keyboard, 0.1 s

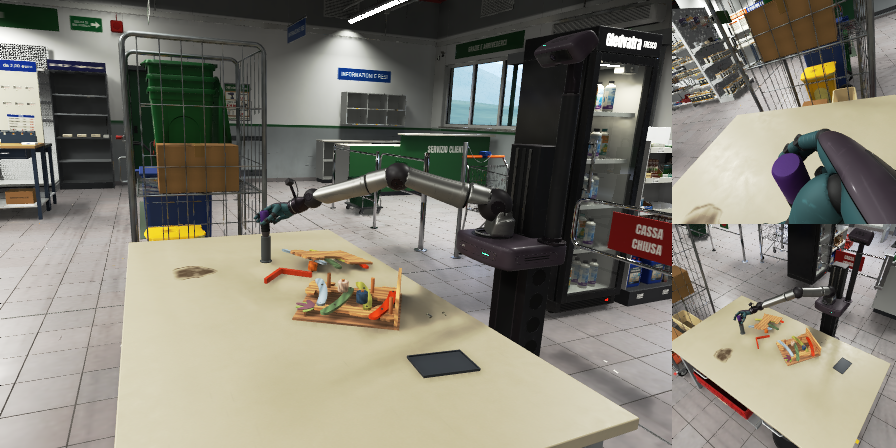R -288 401 1814, -77 56 -31, -38 -1 93, 70, tips 15 4 124, 24 89 126, 6 89 125, -10 40 68, -22 39 59. Base. Camera 573, 1 22 98, 100 -3 0

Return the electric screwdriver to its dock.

> d8 r2 w3 ring -1 0 0
